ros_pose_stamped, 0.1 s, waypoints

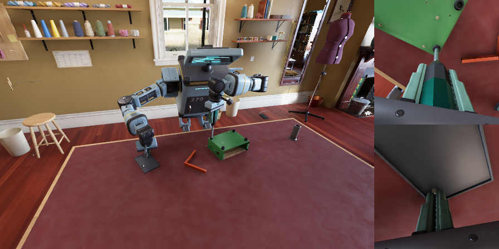R 434 -452 18, -37 -4 -93, 11 -99 0, 2. L 467 -58 217, -1 0 -100, 48 -88 -1, 31. Base. Camera 1260 -399 688, -84 20 -51, 23 97 0
right_pose: {position: {x: 0.4341, y: -0.4519, z: 0.0179}, orientation: {x: 0.980, y: 0.054, z: -0.191, w: 0.012}}
right_gripper: {position: 0.0022}
left_pose: {position: {x: 0.4667, y: -0.0579, z: 0.2172}, orientation: {x: -0.969, y: -0.246, z: 0.004, w: 0.004}}
left_gripper: {position: 0.0312}
base: {forward: 0.0000, left: 0.0000, turn_left: 0.000}

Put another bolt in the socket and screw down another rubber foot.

right_pose: {position: {x: 0.4344, y: -0.4521, z: 0.0174}, orientation: {x: 0.980, y: 0.056, z: -0.190, w: 0.010}}
right_gripper: {position: 0.0044}
left_pose: {position: {x: 0.4664, y: -0.0580, z: 0.2189}, orientation: {x: -0.969, y: -0.246, z: 0.003, w: 0.003}}
left_gripper: {position: 0.0152}
base: {forward: 0.0000, left: 0.0006, turn_left: 0.000}
